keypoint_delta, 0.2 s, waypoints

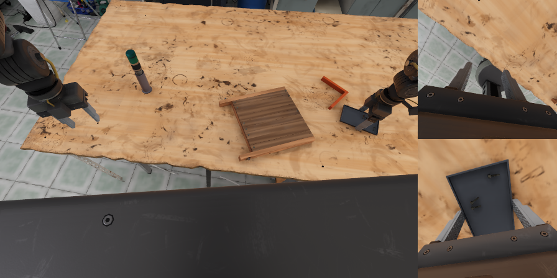R 646 648 412, 0 100 -1, -47 -1 -88, 96. L -373 456 283, 0 100 0, 95 1 33, 60. Base. Camera 665, 0 90 44, 100 0 0

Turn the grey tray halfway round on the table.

R500491499461500498538502505 L499500499500500501500501501 B500500500
